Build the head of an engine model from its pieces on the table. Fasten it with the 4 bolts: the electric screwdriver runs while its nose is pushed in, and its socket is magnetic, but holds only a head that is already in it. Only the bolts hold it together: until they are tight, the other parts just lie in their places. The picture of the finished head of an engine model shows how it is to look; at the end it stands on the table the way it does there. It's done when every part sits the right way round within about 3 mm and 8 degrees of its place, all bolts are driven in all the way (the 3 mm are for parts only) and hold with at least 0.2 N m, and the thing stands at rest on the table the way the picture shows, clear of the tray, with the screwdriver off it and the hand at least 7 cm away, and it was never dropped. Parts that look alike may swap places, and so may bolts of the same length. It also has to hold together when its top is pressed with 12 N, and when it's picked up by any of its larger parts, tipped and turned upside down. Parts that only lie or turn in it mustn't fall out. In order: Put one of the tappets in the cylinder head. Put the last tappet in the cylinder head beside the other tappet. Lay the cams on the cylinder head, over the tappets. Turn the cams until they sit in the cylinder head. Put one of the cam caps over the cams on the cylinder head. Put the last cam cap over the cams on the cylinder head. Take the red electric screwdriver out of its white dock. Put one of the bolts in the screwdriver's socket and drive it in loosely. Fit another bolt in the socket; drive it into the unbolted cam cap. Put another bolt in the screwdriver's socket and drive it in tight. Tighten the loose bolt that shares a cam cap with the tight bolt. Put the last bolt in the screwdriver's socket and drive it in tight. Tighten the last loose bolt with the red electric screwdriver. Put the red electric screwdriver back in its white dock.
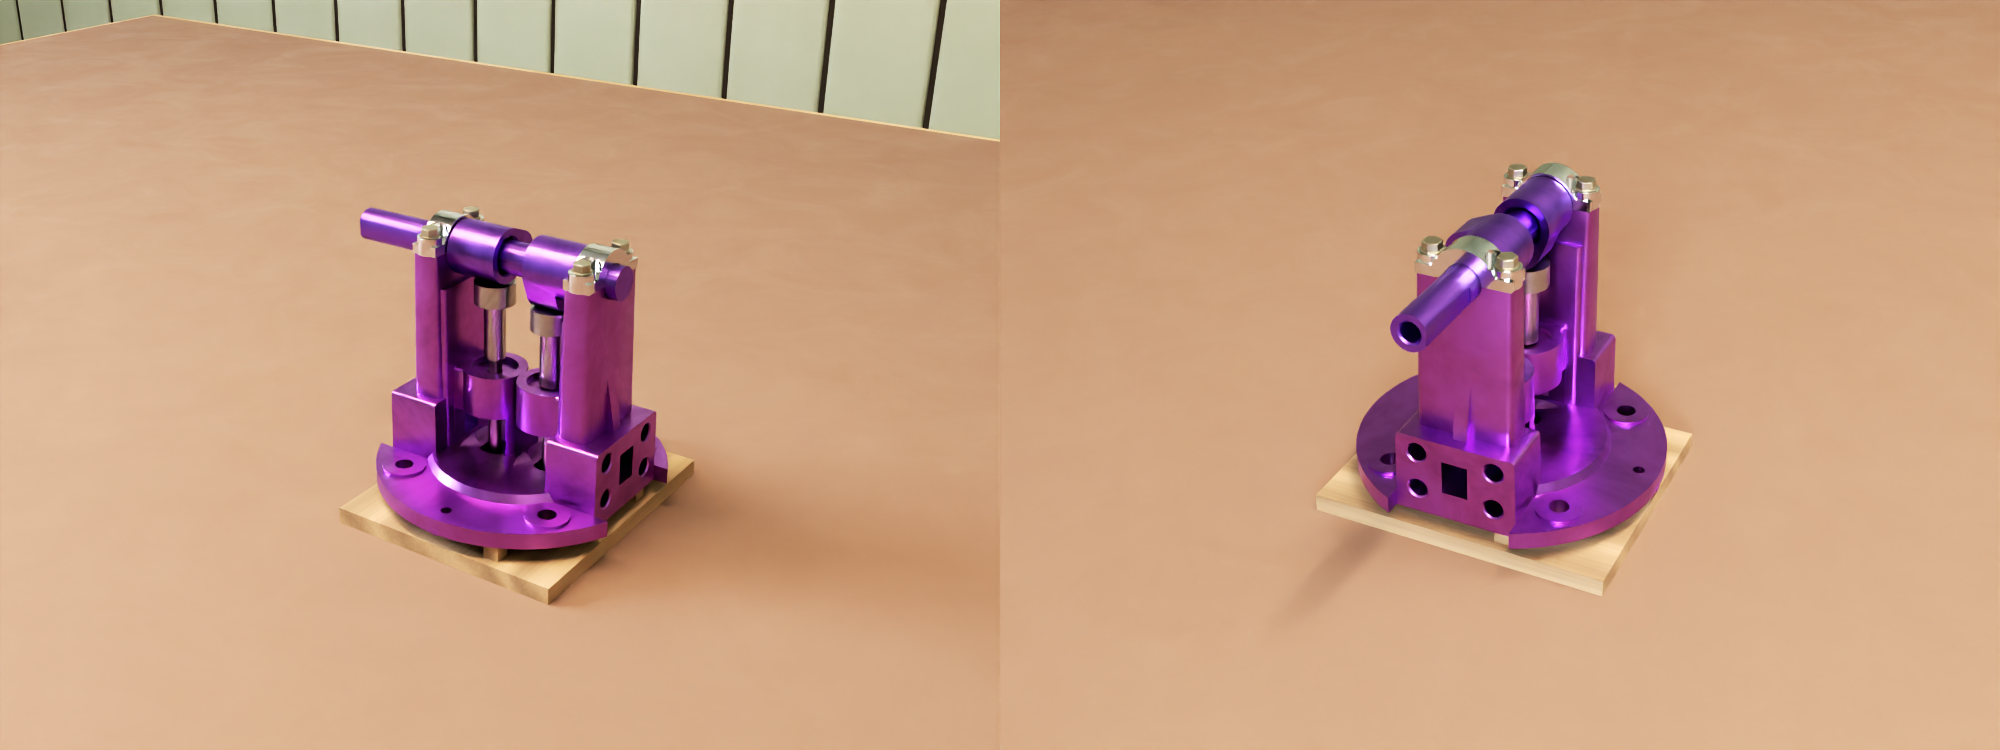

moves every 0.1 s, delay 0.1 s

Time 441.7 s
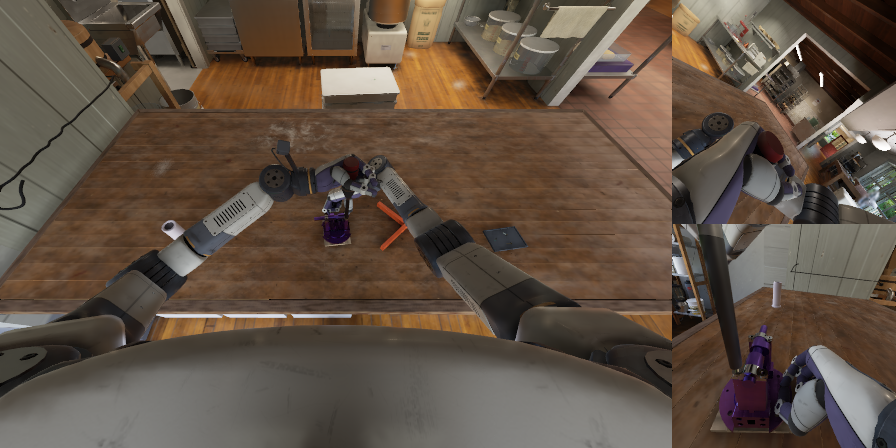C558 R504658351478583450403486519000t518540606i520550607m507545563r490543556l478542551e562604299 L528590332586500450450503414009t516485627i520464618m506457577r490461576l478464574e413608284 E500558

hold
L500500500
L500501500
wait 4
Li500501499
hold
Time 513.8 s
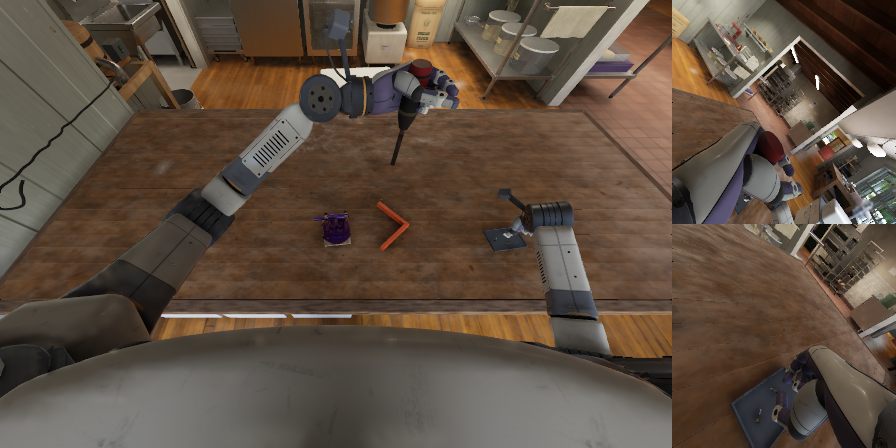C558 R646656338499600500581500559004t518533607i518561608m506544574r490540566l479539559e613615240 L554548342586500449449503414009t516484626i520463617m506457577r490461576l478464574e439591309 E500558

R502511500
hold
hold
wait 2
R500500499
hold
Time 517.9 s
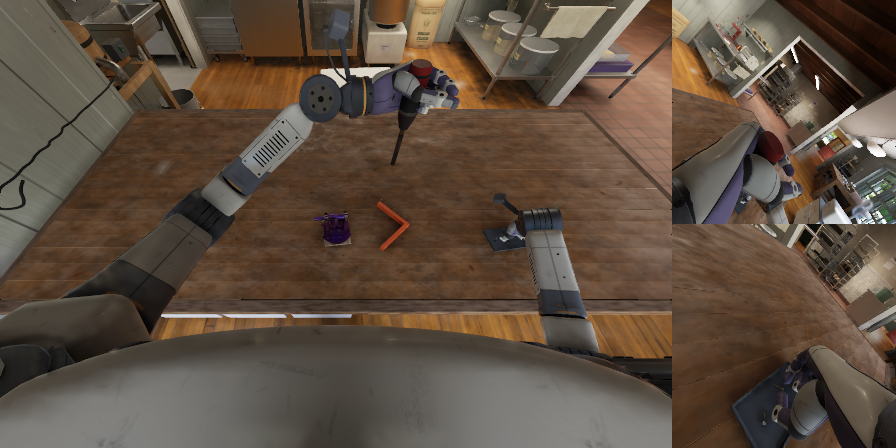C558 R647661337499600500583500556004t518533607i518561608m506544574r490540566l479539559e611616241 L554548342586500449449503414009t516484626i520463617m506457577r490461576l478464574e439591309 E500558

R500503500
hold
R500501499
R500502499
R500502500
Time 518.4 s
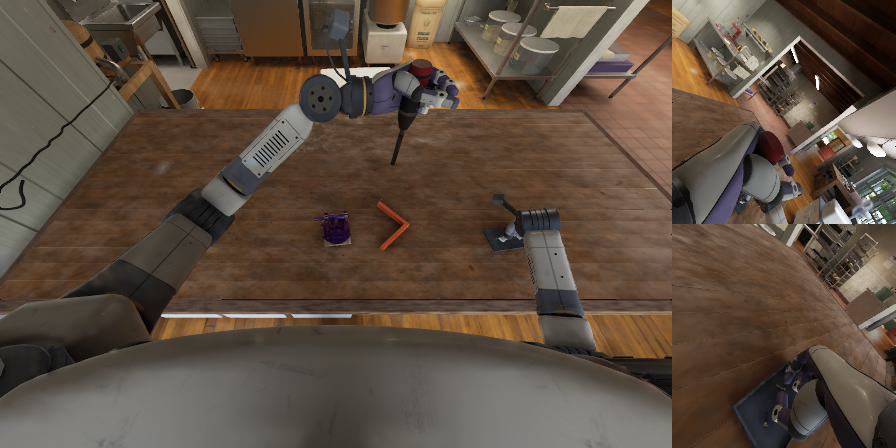C558 R647662338499600500583500555004t518533607i518561608m506544574r490540566l479539559e611617242 L554548342586500449449503414009t516484626i520463617m506457577r490461576l478464574e439591309 E500558

R499502500
hold
R500502499
hold
Ri499501500
R500502500
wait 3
Re480512505
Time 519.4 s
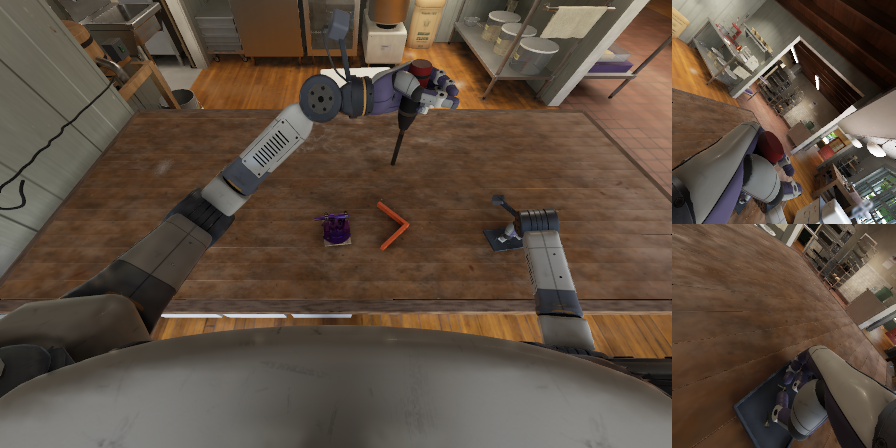C558 R648663338500600501583500555004t518533606i518561607m506544574r490540566l479539559e610617242 L554548342586500449449503414009t516484626i520463617m506457577r490461576l478464574e439591309 E500558

Ri499502501
hold
Rt500499500
hold
R499501499
R497501498
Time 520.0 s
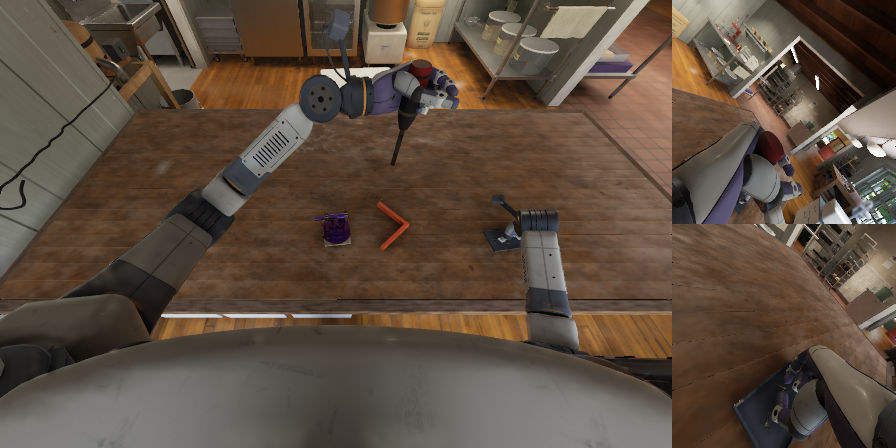C558 R647663338500600501583500555005t517533606i518561607m506544574r490540566l479539559e605620243 L554548342586500449449503414009t516484626i520463617m506457577r490461576l478464574e439591309 E500558

R496500497
R496501497i500500501
R496501496i500499501
R495501496
R495501496t500501500
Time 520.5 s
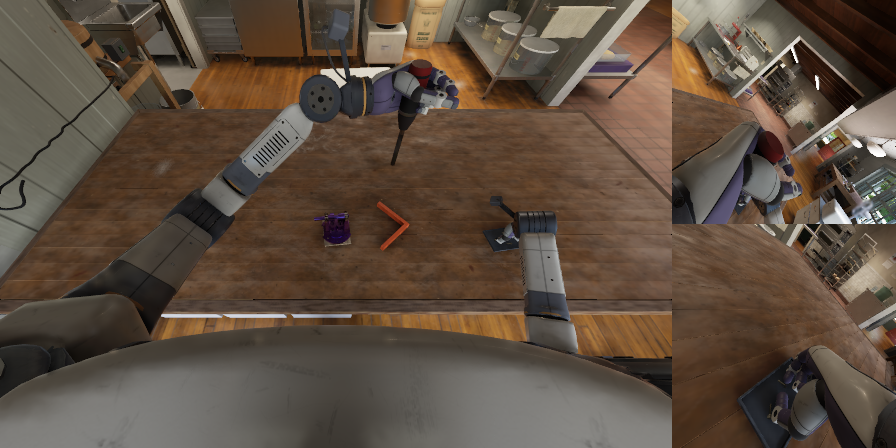C558 R645663336500600501583500555005t517532606i518562608m506544574r490540566l479539559e605621242 L554548342586500449449503414009t516484626i520463617m506457577r490461576l478464574e439591309 E500558

R496501497
R496501497
R495501496
R495501496i500499500
R495501497
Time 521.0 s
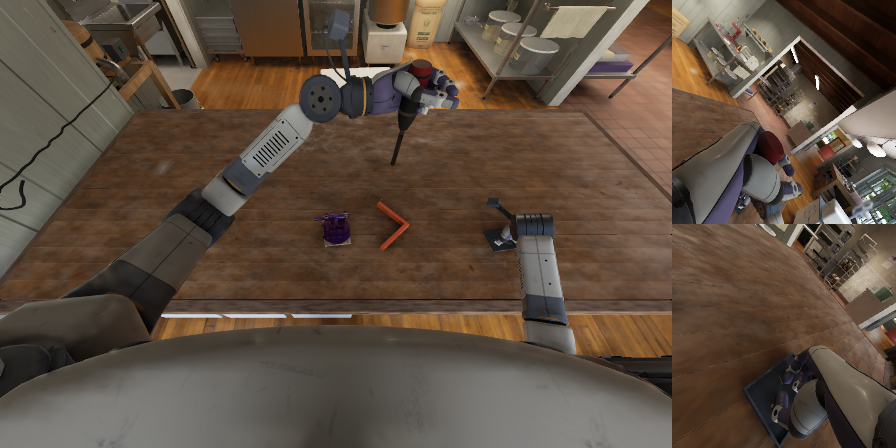C558 R643663335500600501583500555004t518533606i518562608m506544574r490540566l479539559e604621240 L554548342586500449449503414009t516484626i520463617m506457577r490461576l478464574e439591309 E500558

R495501497
hold
hold
hold
hold
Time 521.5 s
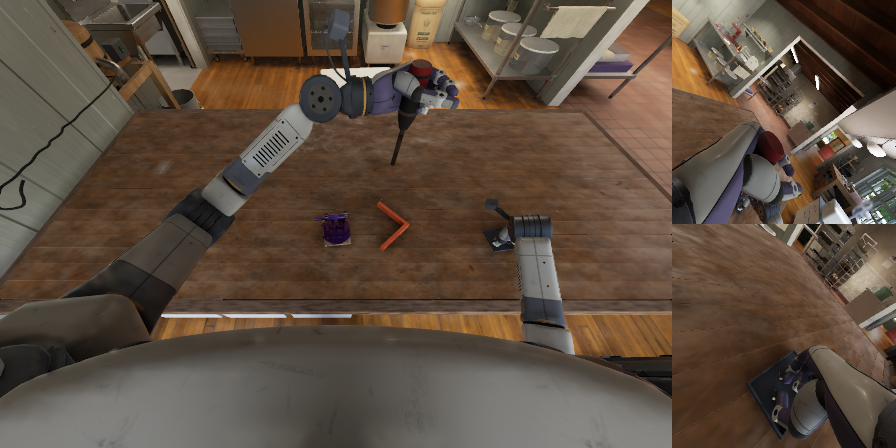C558 R641663334500600501583500555004t518533606i518561608m506544574r490540566l479539559e603622239 L554548342586500449449503414009t516484626i520463617m506457577r490461576l478464574e439591309 E500558

Ri499500500
hold
hold
hold
hold
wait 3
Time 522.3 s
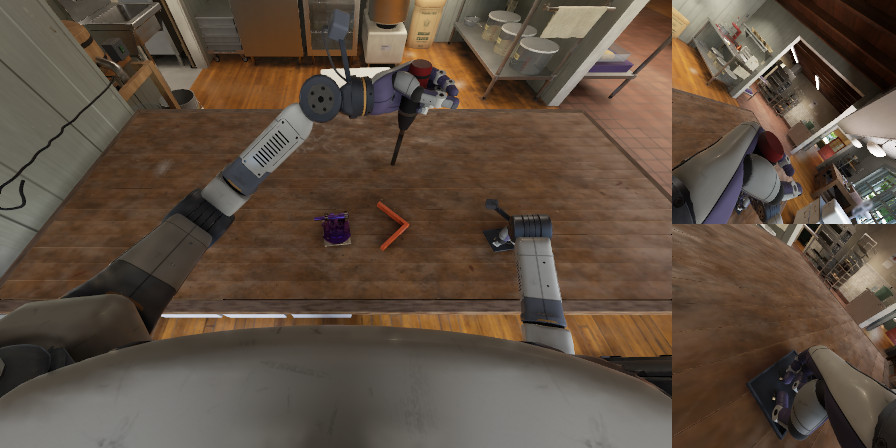C558 R642663334500600501583500555004t517533606i518561608m506543574r490540566l479539559e603622239 L554548342586500449449503414009t516484626i520463617m506457577r490461576l478464574e439591309 E500558

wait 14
Ri499501501
hold
hold
hold
hold
hold
hold
hold
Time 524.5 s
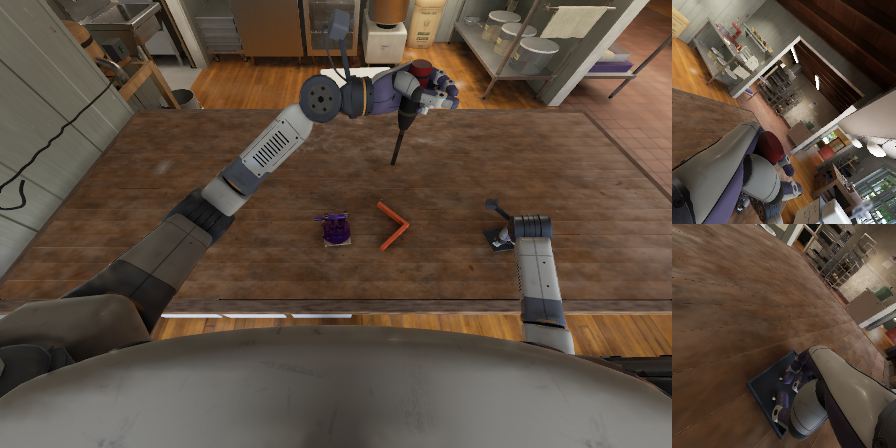C558 R642663334500600500583500555004t517533606i518561608m506543574r490540566l479539559e603622239 L554548342586500449449503414009t516484626i520463617m506457577r490461576l478464574e439591309 E500558

hold
hold
hold
hold
hold
hold
Ri499501500
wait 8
Ri499500501
hold
hold
hold
hold
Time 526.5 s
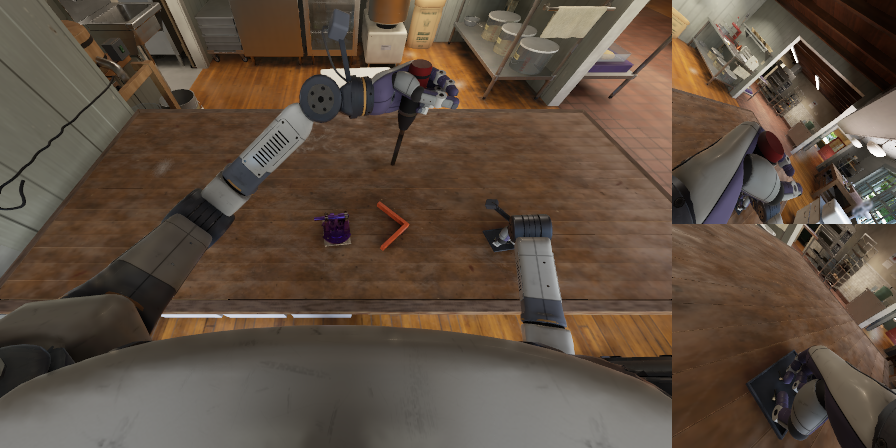C558 R642663334500600501583500555004t517533606i518561608m506543574r490540566l479539559e603622239 L554548342586500449449503414009t516484626i520463617m506457577r490461576l478464574e439591309 E500558

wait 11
R500499500
R500497500
R501494500500497500500
R501493501501494500500i500500499
R501495501501490500500
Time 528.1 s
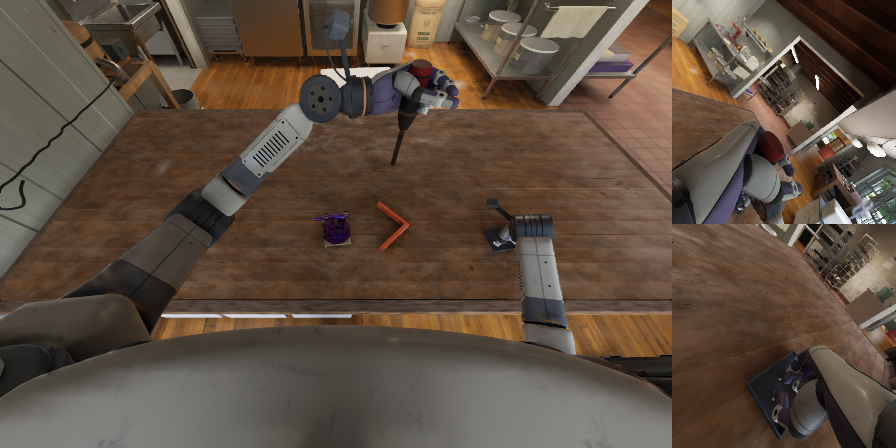C558 R642662334499600500582500557004t517533606i518562609m506543574r490540566l479539559e604621238 L554548342586500449449503414009t516484626i520463617m506457577r490461576l478464574e439591308 E500558

R500497502500486500500
R501499502500483500500
R501500502500483500500
R501500501500483500500
R500499502501483500500
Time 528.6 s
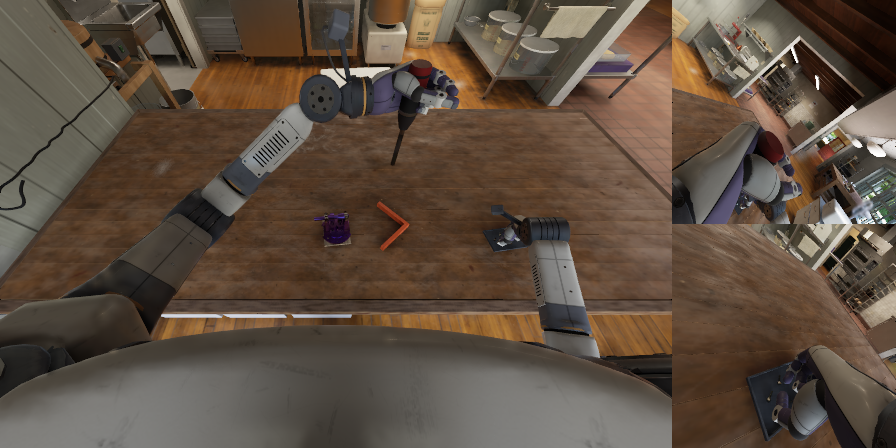C558 R642661335500600500565500576004t517533606i518562608m506544574r490540566l479539559e610617234 L554548342586500449449503414009t516484626i520463617m506457577r490461576l478464574e439591309 E500558

R501499502500482500500
R501500502500482501500
R501500502500482501500
R500500502500483500500
R501499502501483500500
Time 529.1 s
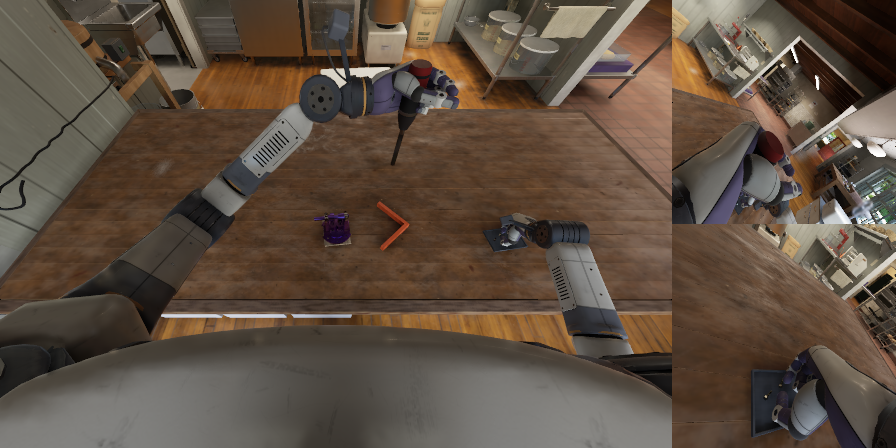C558 R642661336499600500537500593004t517533606i518562608m506544574r490540566l479539559e619610232 L554548342586500449449503414009t516484626i520463617m506457577r490461576l478464574e439591309 E500558

R501500502501483500500
R500500502500482500500
R500500502500483501500
R501500502500484501500
R501499502500485500500
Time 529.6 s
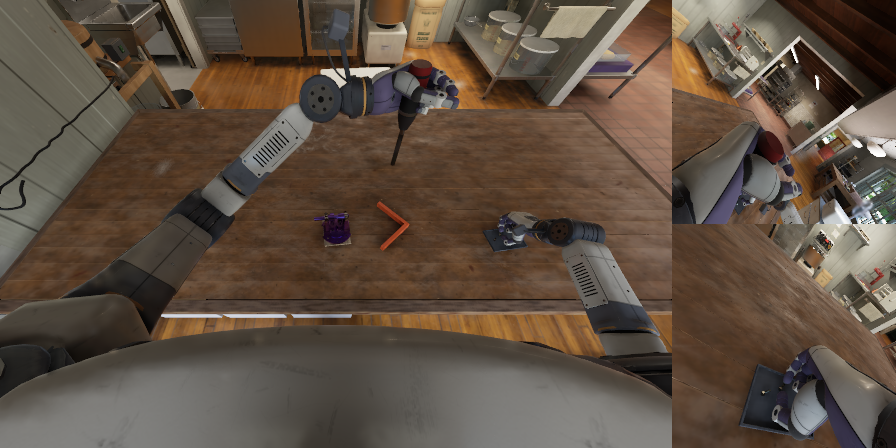C558 R642661337499600500505500600004t517533606i518562608m506544574r490540566l479539559e626603233 L554548342586500449449503414009t516484626i520463617m506457577r490461576l478464574e439591309 E500558

R501499501501489500500
R500500500501494500500
R500500500500497500500
hold
hold
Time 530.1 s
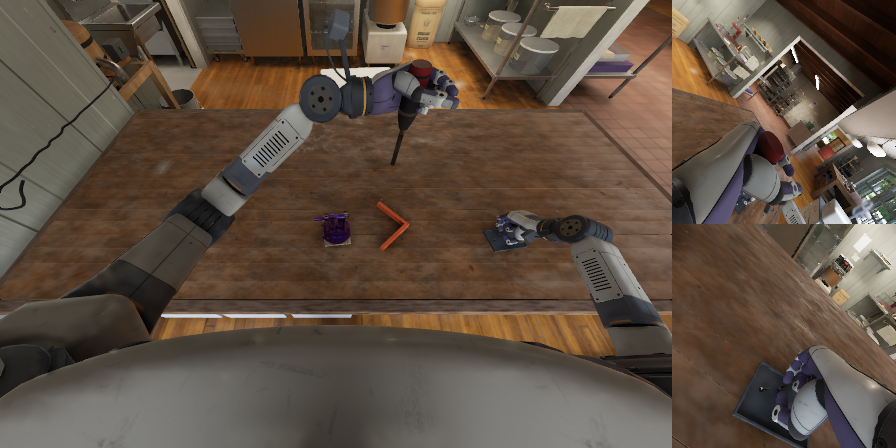C558 R643660338499600500488499599004t517533606i518562608m506544574r490540566l479539559e628601236 L554548342586500449449503414009t516484626i520463617m506457577r490461576l478464574e439591309 E500558

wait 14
R500501500
R500503500
R500504500500501500500
R500504499
R499503499
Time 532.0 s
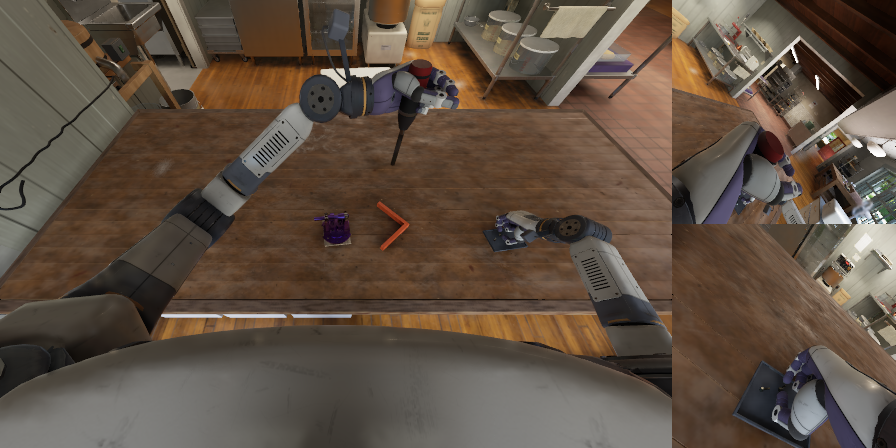C558 R643661338499600500488500599004t517533606i518562608m506544574r490540566l479539559e627601236 L554548342586500449449503414009t516484626i520463617m506457577r490461576l478464574e439591309 E500558

hold
R500501500
R500501500
R500502500
hold
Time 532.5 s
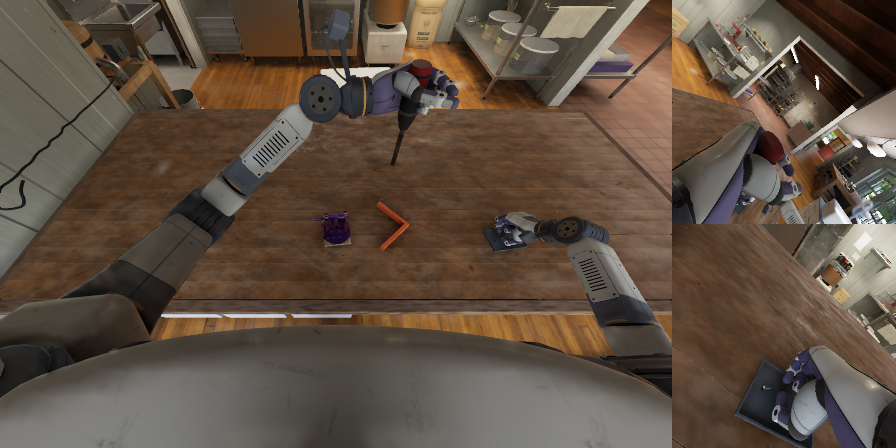C558 R643662338499600500489500599004t517533606i518562608m506544574r490540566l479539559e627602236 L554548342586500449449503414009t516484626i520463617m506457577r490461576l478464574e439591309 E500558

R500502500i500500501
hold
Ri500500501
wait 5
Ri499501501e503497500
hold
hold
R500502499i499501502
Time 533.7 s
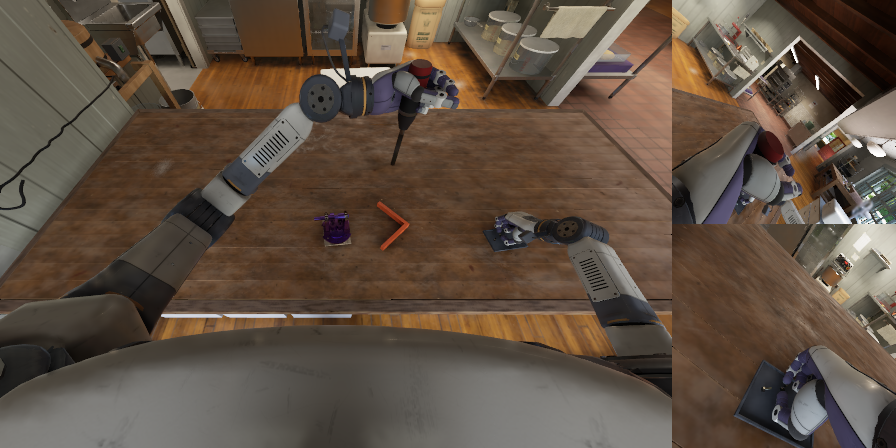C558 R643662338499600501489499599004t517533606i518561607m506543574r490540566l479539559e628601236 L554548342586500449449503414009t516484626i520463617m506457577r490461576l478464574e439591309 E500558

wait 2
R500502497
R501502495
R501502494
R501501494i500501500
R501501494
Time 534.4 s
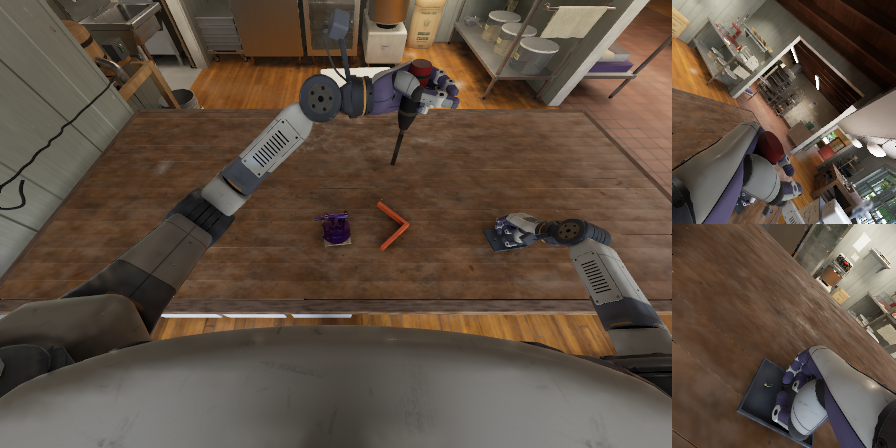C558 R643662337499600501489499599004t517533606i518562609m506543574r490540566l479539559e628601235 L554548342586500449449503414009t516484626i520463617m506457577r490461576l478464574e439591309 E500558

R501501494i500500499
R501500494i500499499
R501500494
R501500494
R500500494
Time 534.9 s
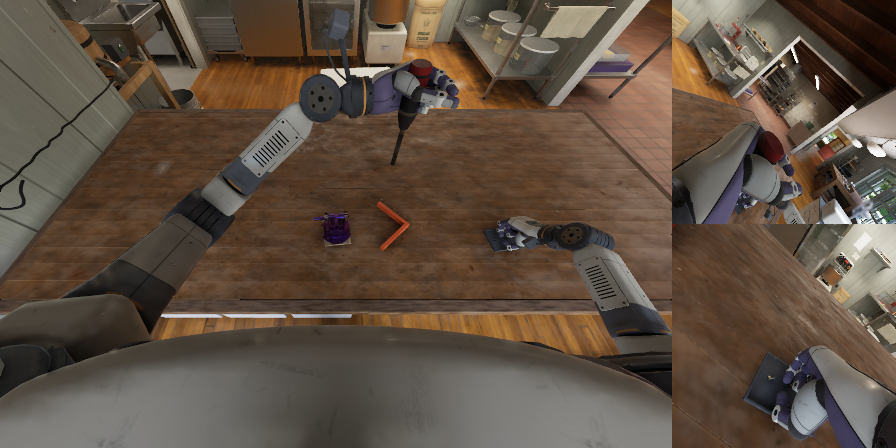C558 R643663334499600500489500599004t517533606i518562608m506544574r490540566l479539559e628600232 L554548342586500449449503414009t516484626i520463617m506457577r490461576l478464574e439591309 E500558

R500499495
R501499495
R501500496
hold
Rt500499500
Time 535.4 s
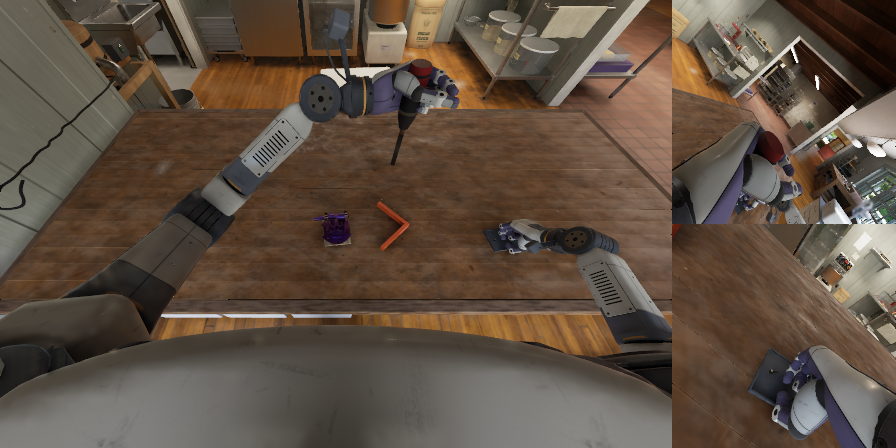C558 R644662331499600500489500599004t517534606i518562608m506544574r490540566l479539559e629599229 L554548342586500449449503414009t516484626i520463617m506457577r490461576l478464574e439591309 E500558

hold
hold
hold
Rt500498501
hold
hold
hold
hold
hold
hold
hold
Rt500498502
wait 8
Rt501498501
Rt501498500
hold
hold
hold
Rt500499501
hold
hold
hold
hold
Rt499499501
hold
hold
Rt500499500
hold
hold
hold
hold
hold
hold
hold
Rt499499500
hold
hold
Rt500500499
hold
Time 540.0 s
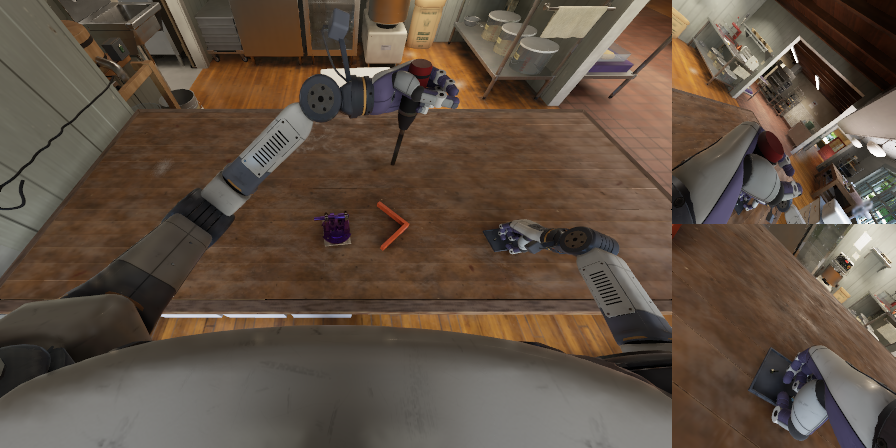C558 R644663331499600500489500599005t517533605i518562608m506544574r490540566l479539559e629599229 L554548342586500449449503414009t516484626i520463617m506457577r490461576l478464574e439591309 E500558

hold
hold
Rt500500502
hold
hold
hold
hold
hold
Rt501500501
hold
hold
hold
Rt500499501
hold
hold
hold
hold
Rt500498500
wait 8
Rt500498501
hold
hold
hold
hold
Rt500499501
hold
hold
hold
hold
Rt500499500
hold
hold
hold
hold
Rt500499500
hold
hold
R500500500
Rt500500499
hold
hold
Rt500500502
hold
hold
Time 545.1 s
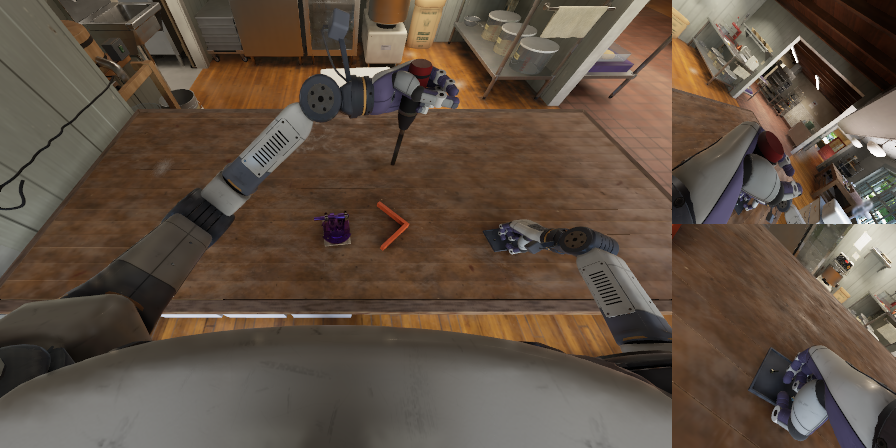C558 R643663331499600500489500599004t518533605i518562608m506544574r490540566l479539559e629599229 L554548342586500449449503414009t516484626i520463617m506457577r490461576l478464574e439591309 E500558

hold
R500500500
R500499500
R500497500499499500500
R499496501499496502500
R498496502499492504500
R497497502498489506500
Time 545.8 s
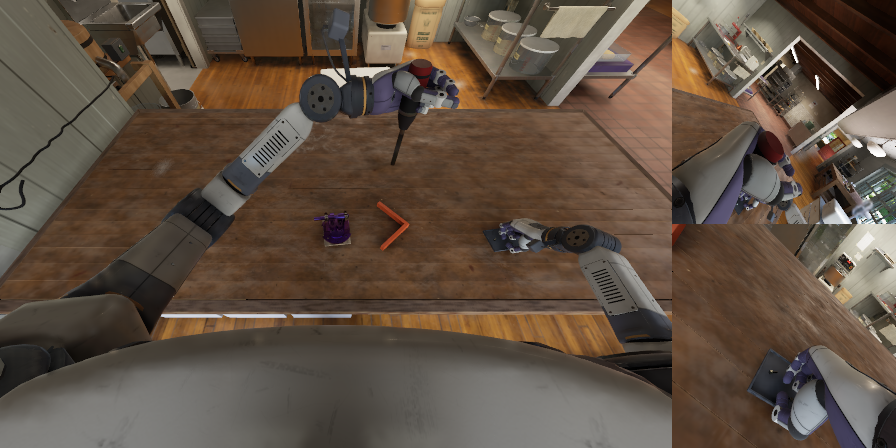C558 R643661331498600499486501599004t518533606i518562608m506544574r490540566l479539559e629599230 L554548342586500449449503414009t516484626i520463617m506457577r490461576l478464574e439591309 E500558

R496499503497487507500
R496500504497485507500
R496500504498485507500
R496499504498485507500
R495500504497485507500
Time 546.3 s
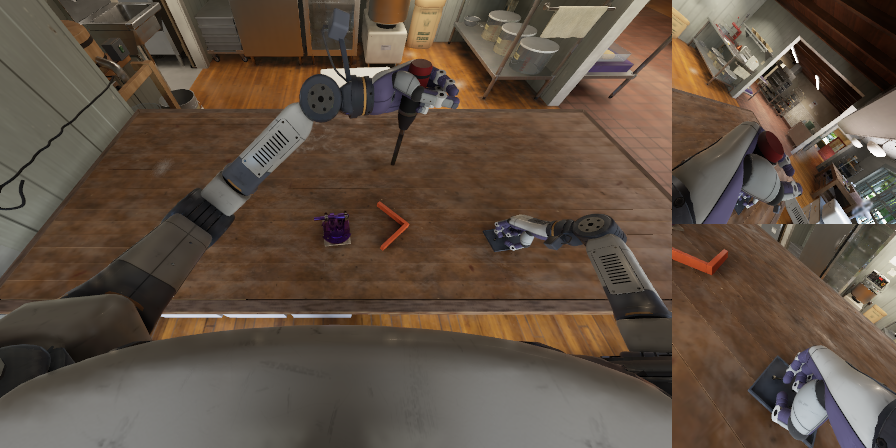C558 R641661333487599493462501593004t518533606i518562608m506544574r490540566l479539559e630598240 L554548342586500449449503414009t516484626i520463617m506457577r490461576l478464574e439591309 E500558

R495500504497485508500
R495501504497485508500
R496500504497486507500
R497499503498488505500
R497499502498491504500
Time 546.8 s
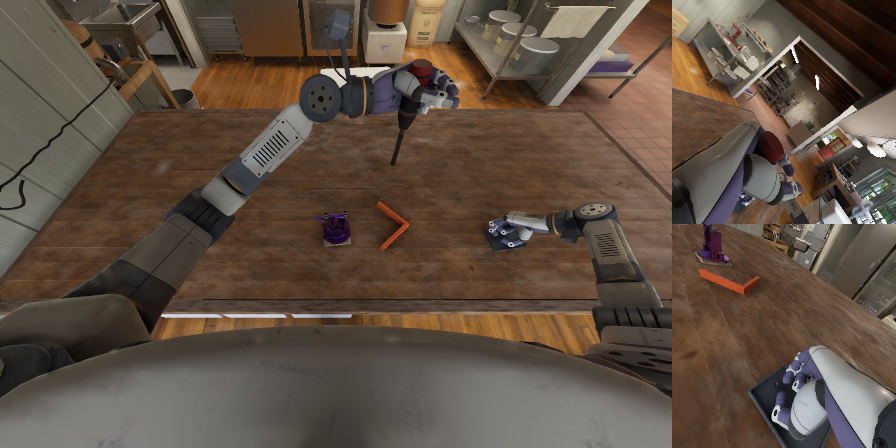C558 R638661334477596483438499579004t518533606i518562608m506544574r490540566l479539559e627597257 L554548342586500449449503414009t516484626i520463617m506457577r490461576l478464574e439591309 E500558

R498500501499495503500
R499500500499498501500
hold
hold
hold
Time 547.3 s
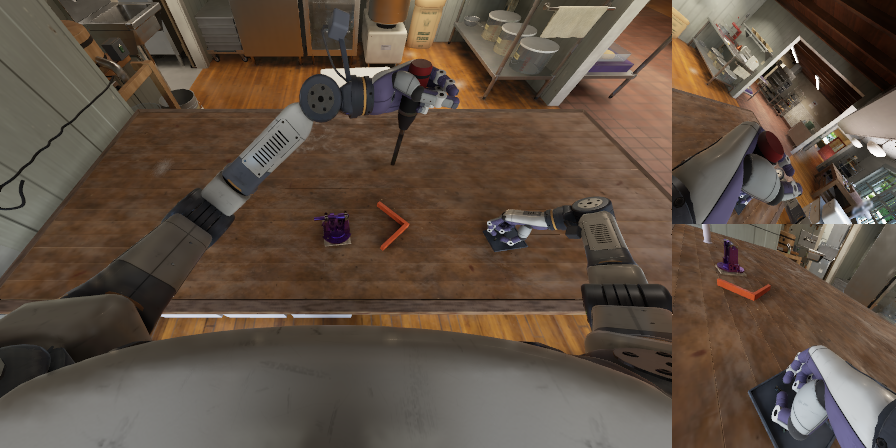C558 R637661335474594479431497573004t518533606i518562608m506544574r490540566l479539559e625596265 L554548342586500449449503414009t516484626i520463617m506457577r490461576l478464574e439591309 E500558

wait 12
R500500500
R500502500
R500504500
R499504499501501500500
R499504499
R500503499
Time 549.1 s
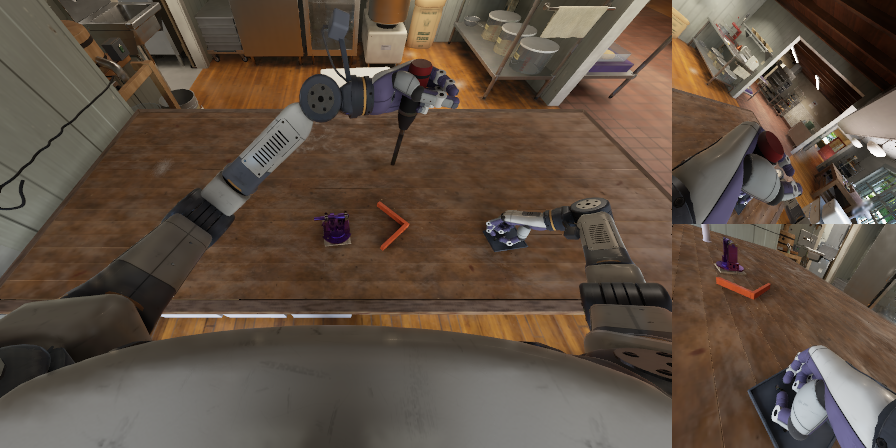C558 R637662335474595480432497573004t518533606i518562608m506544574r490540566l479539559e625596265 L554548342586500449449503414009t516484626i520463617m506457577r490461576l478464574e439591309 E500558

R500502500
R500502500
hold
R500502500
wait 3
Rt499499501
hold
hold
R500503500t498499501
hold
hold
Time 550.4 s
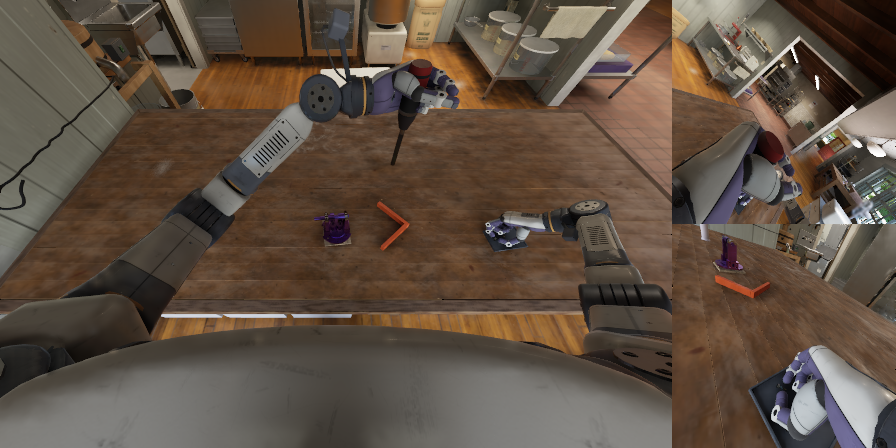C558 R637663335474595480432497574004t518533606i518562608m506544574r490540566l479539559e625596265 L554547342586500449449503414009t516484626i520463617m506457577r490461576l478464574e439591309 E500558

Re492507505
hold
hold
hold
Rt499503501i501496500
Rt500504501i501495500
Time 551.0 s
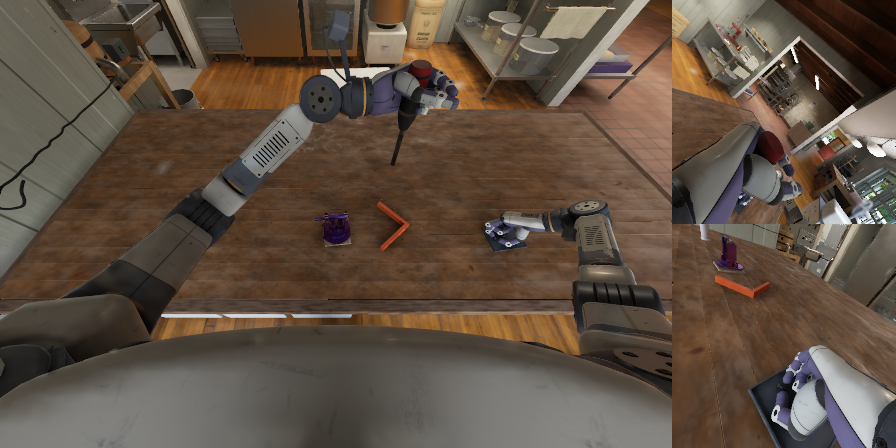C558 R637663335474595480432497574004t518533606i518562608m506544574r490540566l479539559e623598266 L554548342586500449449503414009t516484626i520463617m506457577r490461576l478464574e439591309 E500558

Ri501495500
Ri500495500
Ri500495500
Rt499501500i500495499
Rt499498500i500498499
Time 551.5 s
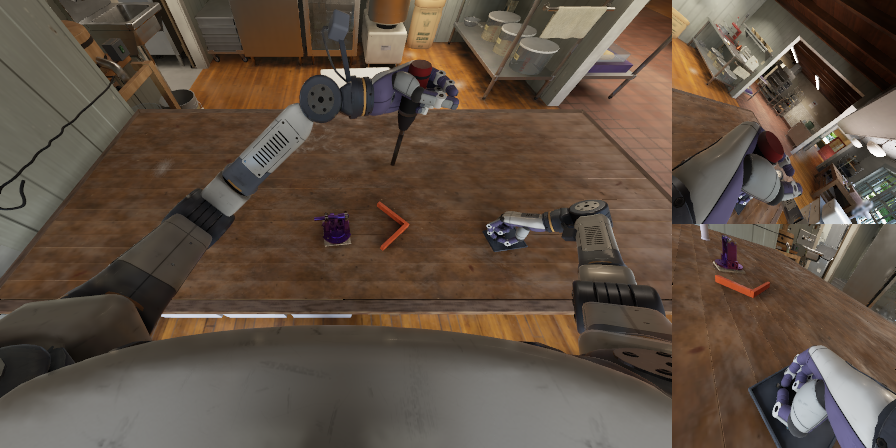C558 R638663335474595480432497574000t518537606i519555608m506543574r490540566l479539559e623598266 L554548342586500449449503414009t516484626i520463617m506457577r490461576l478464574e439591309 E500558

Rt500501499i501497498m500500499r500500498l500500499
Rt500503499i501496498m501500497r500500497l500500497
Rl501500497
Ri500497499m500500497r500500497
Rt500503499m500500497r500500497l501501498
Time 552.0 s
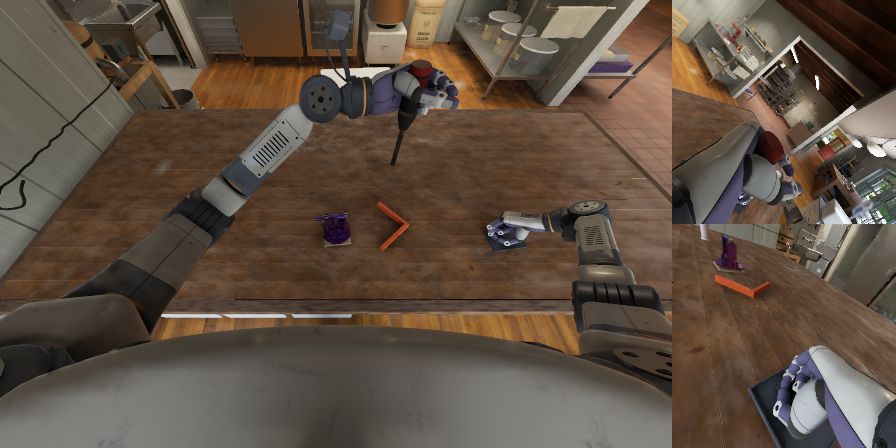C558 R637663335474595480432497574000t518538605i520551607m507543571r490540563l479539557e623598266 L554548342586500449449503414009t516484626i520463617m506457577r490461576l478464574e439591309 E500558

Ri501496498m500500497l500500498
Rt500504499m500500497r500500497l500500498
Rm500500497l500500498
Rm500500497r500501497l500501498
Rm500500497l500501498
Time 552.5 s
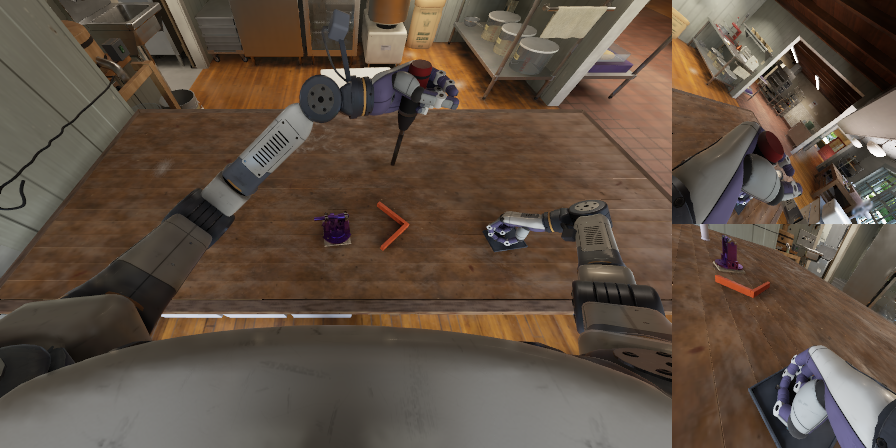C558 R637663335474595480432497573000t518538605i520551607m506543567r490540560l479540554e623598266 L554548342586500449449503414009t516484626i520463617m506457577r490461576l478464574e439591309 E500558

Rr500501498l500501498
Rm500501498r500501498
Rl500501499
Rm500501499r500501499
Rr500502499
Rt500503499i500497498
R499498500t500502500i500498499r500501500
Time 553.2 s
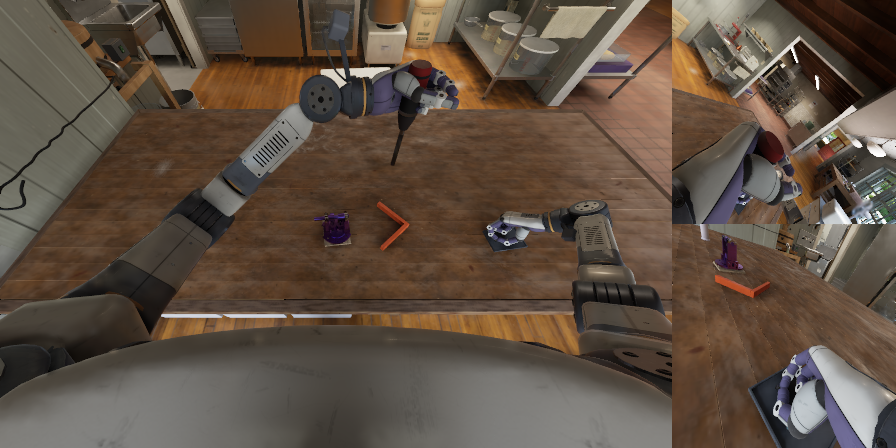C558 R637663335474595480432497573000t518538605i520551607m507545563r490542556l478542551e623598266 L554548342586500449449503414009t516484626i520463617m506457577r490461576l478464574e439591309 E500558

R499494499m500500502r500499502l500499501
R500491499t500501499i500499499m500500503l501499502
R501490499t500501499m500499504r500499503l501499503
R500491500r500499503
R500491500i500499500m500499503l500499502
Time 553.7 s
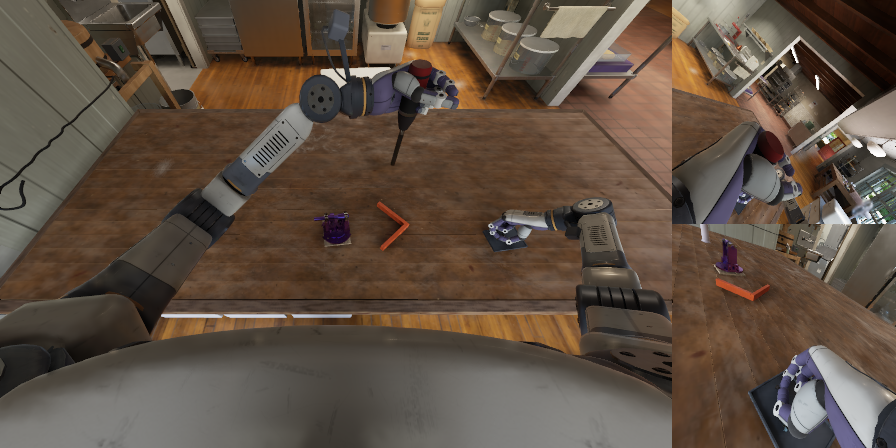C558 R637661335474595480432497573000t518538606i520551607m507545565r490542558l479541552e623598264 L554548342586500449449503414009t516484626i520463617m506457577r490461576l478464574e439591308 E500558

R500494500t500501500r500499502l500499502
Rm500500502
Rr500500502
Rm500500501l500500501
Rm500500501
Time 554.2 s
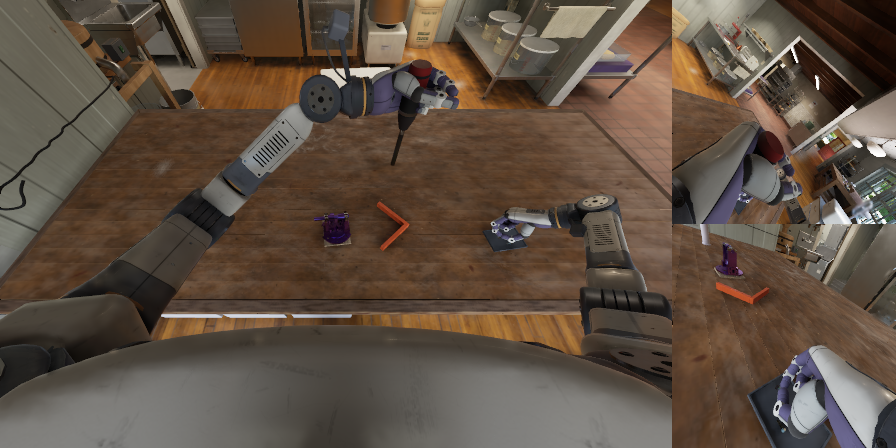C558 R637658335474595480432497573000t518538606i520551608m506543569r490541561l479540556e624598263 L554548342586500449449503414009t516484626i520463617m506457577r490461576l478464574e439591309 E500558

hold
Rm500500501
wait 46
R500499500
R498496500499500502500
R494492501499501504500
R486486503497503508500
